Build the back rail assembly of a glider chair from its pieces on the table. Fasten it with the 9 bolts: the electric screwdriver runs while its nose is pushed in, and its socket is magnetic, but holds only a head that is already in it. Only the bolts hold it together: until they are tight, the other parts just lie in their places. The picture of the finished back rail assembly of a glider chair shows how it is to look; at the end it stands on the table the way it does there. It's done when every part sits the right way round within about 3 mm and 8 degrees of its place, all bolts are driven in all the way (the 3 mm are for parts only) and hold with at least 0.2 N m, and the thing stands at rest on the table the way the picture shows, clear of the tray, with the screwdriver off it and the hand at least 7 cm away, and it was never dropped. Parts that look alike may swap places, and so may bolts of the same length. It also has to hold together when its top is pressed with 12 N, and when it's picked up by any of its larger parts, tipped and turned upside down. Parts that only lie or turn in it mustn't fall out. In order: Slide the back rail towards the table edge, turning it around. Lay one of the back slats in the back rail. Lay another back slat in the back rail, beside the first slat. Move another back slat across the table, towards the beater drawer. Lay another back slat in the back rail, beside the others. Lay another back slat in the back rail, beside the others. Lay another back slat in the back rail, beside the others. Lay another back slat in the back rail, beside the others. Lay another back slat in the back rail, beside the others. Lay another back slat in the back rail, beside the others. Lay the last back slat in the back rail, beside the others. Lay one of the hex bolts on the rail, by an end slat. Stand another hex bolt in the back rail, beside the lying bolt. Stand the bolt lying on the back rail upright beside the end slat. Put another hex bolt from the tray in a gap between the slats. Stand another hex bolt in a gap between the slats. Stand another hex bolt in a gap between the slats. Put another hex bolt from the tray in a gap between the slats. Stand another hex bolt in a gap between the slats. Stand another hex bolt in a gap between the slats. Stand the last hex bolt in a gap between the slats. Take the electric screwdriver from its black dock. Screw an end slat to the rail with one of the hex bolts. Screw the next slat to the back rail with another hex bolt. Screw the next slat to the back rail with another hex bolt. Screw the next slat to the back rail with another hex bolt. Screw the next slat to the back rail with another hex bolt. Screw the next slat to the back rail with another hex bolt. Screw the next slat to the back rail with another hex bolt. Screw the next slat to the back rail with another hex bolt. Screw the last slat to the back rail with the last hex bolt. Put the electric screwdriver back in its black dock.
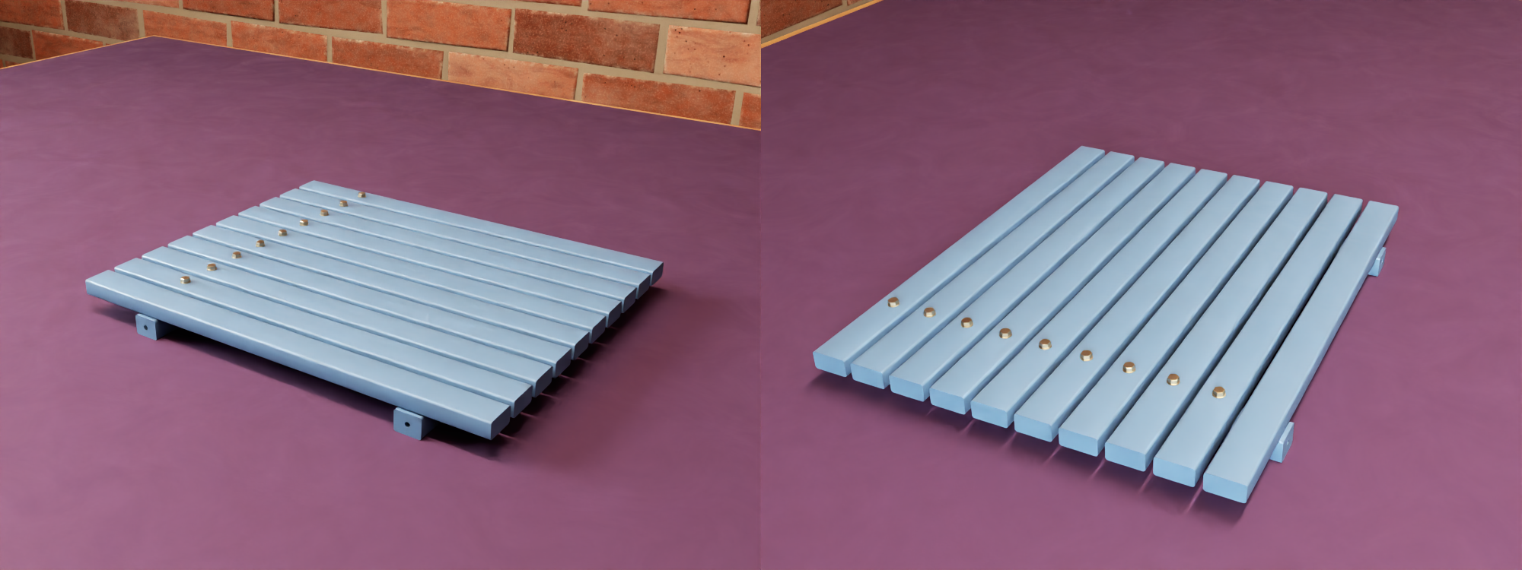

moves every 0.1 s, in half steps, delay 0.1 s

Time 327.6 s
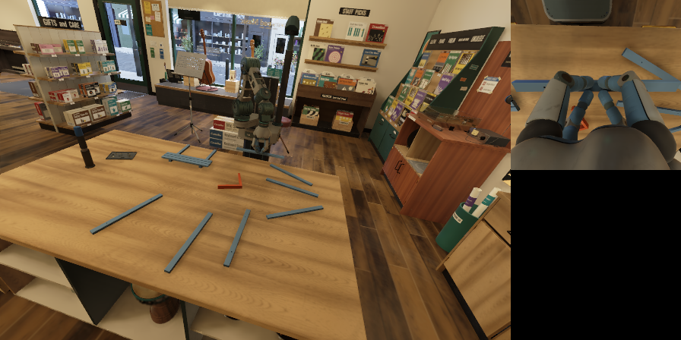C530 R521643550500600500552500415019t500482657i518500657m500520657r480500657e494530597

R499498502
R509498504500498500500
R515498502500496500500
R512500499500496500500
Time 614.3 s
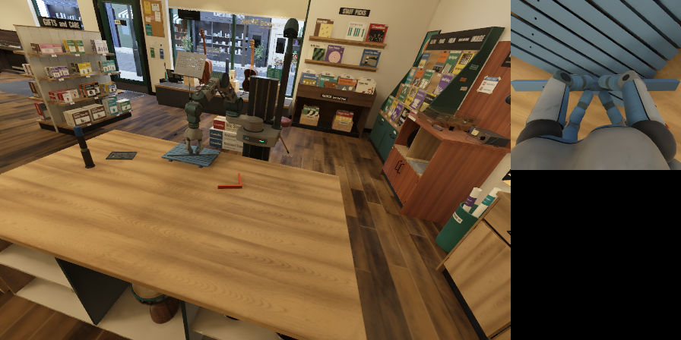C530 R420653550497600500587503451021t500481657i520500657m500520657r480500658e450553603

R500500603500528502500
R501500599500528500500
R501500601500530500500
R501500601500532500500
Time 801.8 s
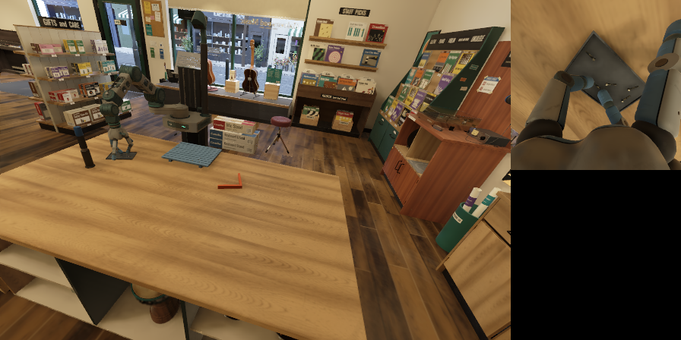C530 R308667553510600501401510492018t500481657i624500638m500518658r377500638e311560610

hold
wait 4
R500504500
R500508500
hold
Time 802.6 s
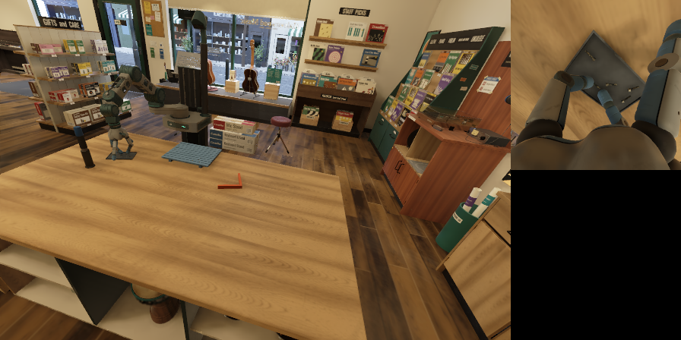C530 R308668553509600501401510492017t500481657i624500638m500518658r377500638e311560609

Rm500501500
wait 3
Rm500502501
hold
hold
Rt500505500m500497501
Rm500496500
Rt500505500m500496500
Rt500502499m500497499
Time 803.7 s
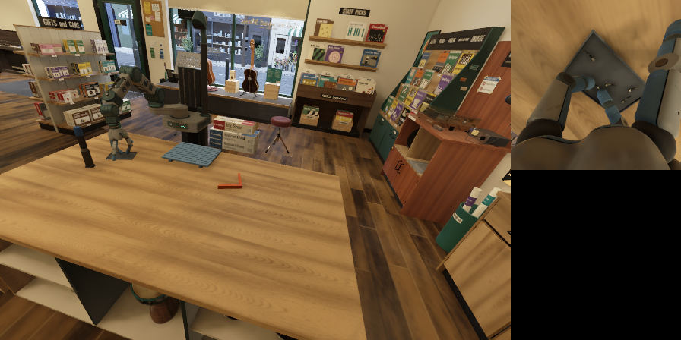C530 R308668553509600501401509492010t500486658i624500638m500515657r377500638e311560609

Rt500504498i498500501m500493497r503500502
Ri496500504r504500504
Rt500504498i494500505m500494497r504500504
Ri493500505m500494497r505500504
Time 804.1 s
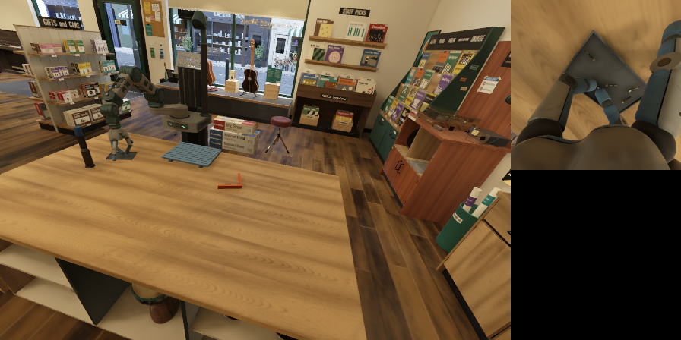C530 R308668553509600501401510492003t500489656i621500641m500511656r379500641e311560609

Rt500503499i493500505m500494497r507500505
Rt500504498i493500505m500492496r507500505
Ri493500505m500491495r507500505
Rt500505497i493500505m500490494r507500505
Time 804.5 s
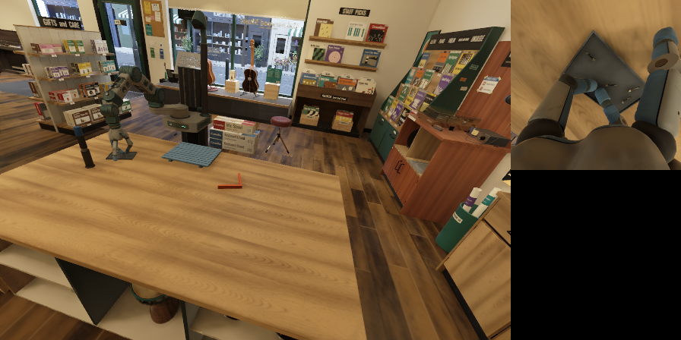C530 R308668553510600501401510492003t500489656i613500647m500511656r386500646e311560609

Ri493500505r507500505
Ri493500504r507500504
Ri493500504r507500504
Rr506500503
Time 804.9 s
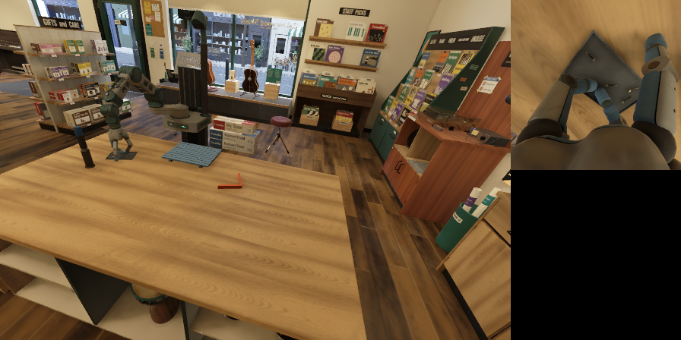C530 R308668553510600501401510492003t500489656i603500653m500511656r396500652e311560609

Ri495500502r506500503
Ri496500502r505500502
hold
Ri498500501r502500501
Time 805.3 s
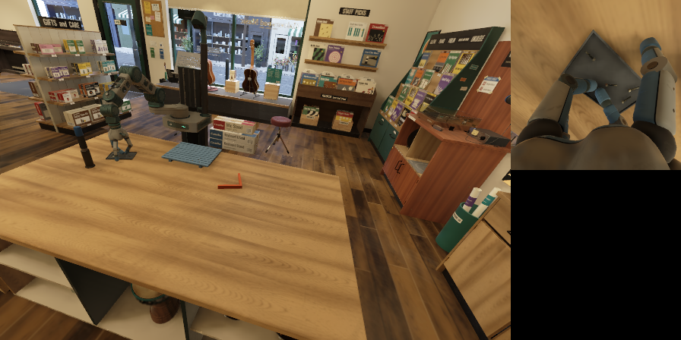C530 R308668553510600501401510492003t500489656i598500656m500511656r402500656e311560609

hold
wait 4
R500498500
R500494500
R500484500t500506497
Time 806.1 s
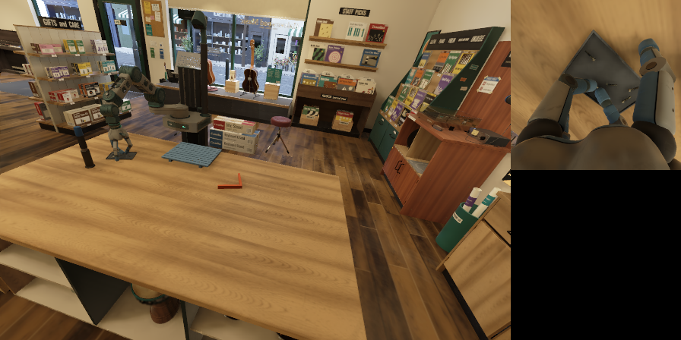C530 R308668553510600501401510492003t500489656i597500656m500511656r403500656e311560609

R502472501
R508462500
R520458497
R544464495500502502500
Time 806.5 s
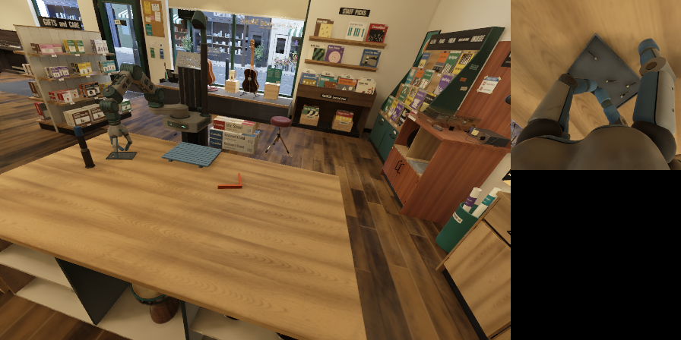C530 R309661553510600501401510492003t500489656i597500656m500511656r403500656e312557611

R568474491500506502500
R590484489500506502500
R600490489500506502500
R603494492500508502500e552496493
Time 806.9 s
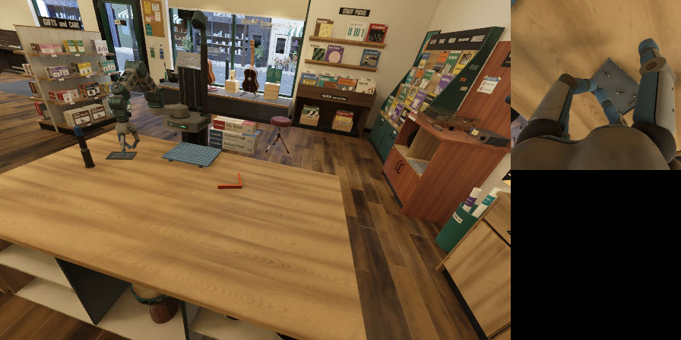C530 R325656551508600501400508496003t500489656i597500656m500511656r403500656e319553612

R604496496500508502500
R604498502500508502500
R606498504500506502500
R606500504500506502500
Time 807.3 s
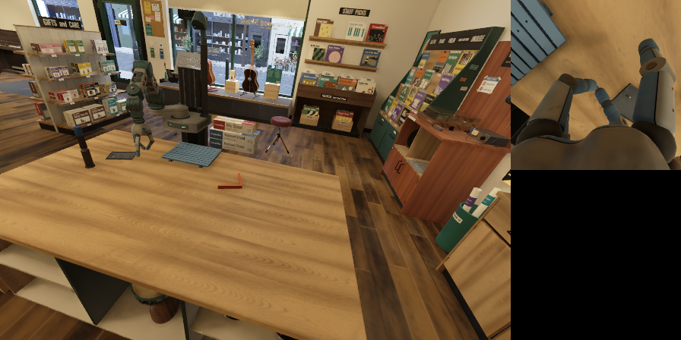C530 R347655551506600500400506502003t500489656i597500656m500511656r403500656e331552610

R606500502500506502500
R605500506500508502500
R606500510500508502500
R607500514500506502500e555508496
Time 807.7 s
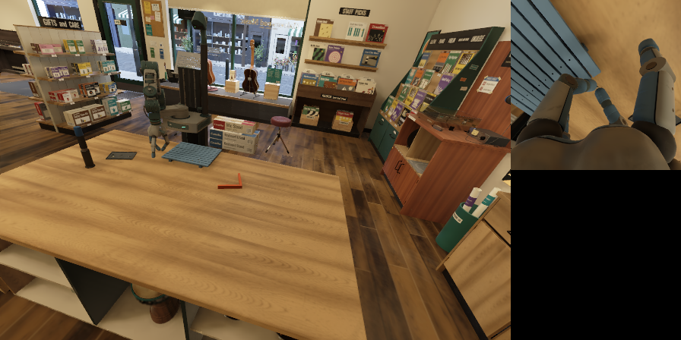C530 R370655552505600500400505507003t500489656i597500656m500511656r403500656e343551608

R605500516500506502500
R605498516499508502500
R605498516498508500500
R604502521500506500500
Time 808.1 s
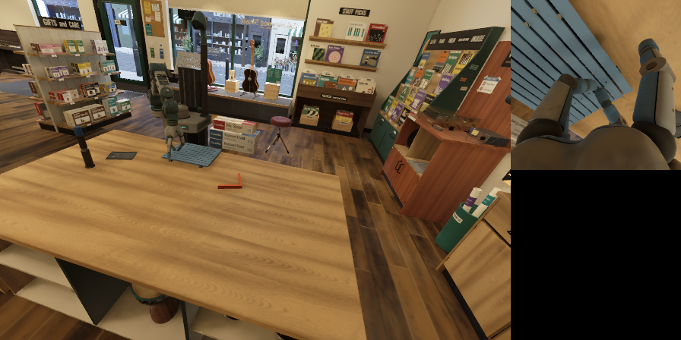C530 R396655555503600500401503514003t500489656i597500656m500511656r403500656e359553607

R601504524500506502500
R602502526500508502500
R600502528499508502500
R592502528499506502500
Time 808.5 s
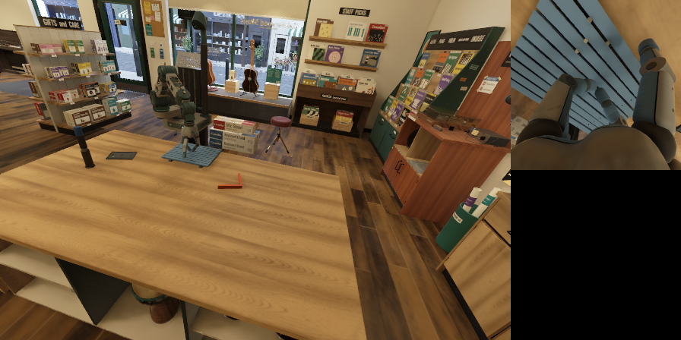C530 R417656561501600500402501519003t500489656i597500656m500511655r403500656e373555606

R583502526500506502500
R560502518
R538506511500502500500e523514500
R516504504
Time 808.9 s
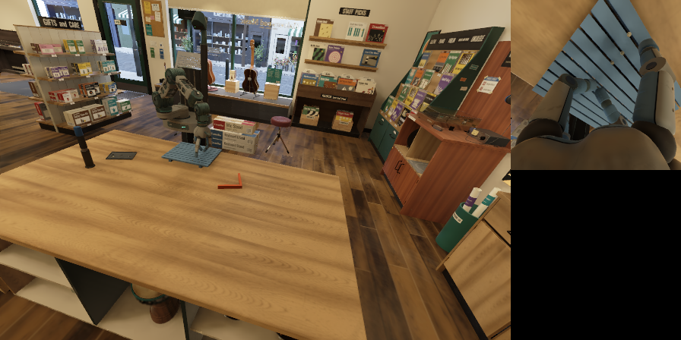C530 R431657565500600500402500522003t500489656i597500656m500511655r403500656e382557606

R505502503
hold
hold
hold
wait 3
